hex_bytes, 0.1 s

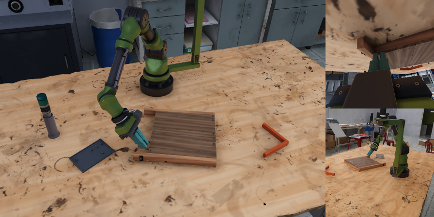R -73 801 763, 55 82 -17, 31 -1 95, 6. Camera 857, 0 64 77, 100 0 0

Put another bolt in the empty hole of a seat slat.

7F17FA812800800800FFA
